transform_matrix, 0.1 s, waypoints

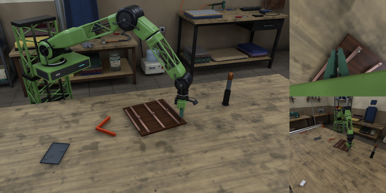R 1008 221 17, 1 0 -100, 38 -92 0, 6. Base. Camera 1601 -875 874, -54 67 -50, 78 62 -1
matrix: 0.923 0.384 0.010 1.008 0.384 -0.923 0.004 0.221 0.011 0.001 -1.000 0.017; gripper: 0.006
base: 0.000 0.000 0.000

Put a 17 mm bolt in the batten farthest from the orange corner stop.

matrix: 0.921 0.390 0.010 1.008 0.390 -0.921 0.004 0.221 0.011 0.000 -1.000 0.017; gripper: 0.020
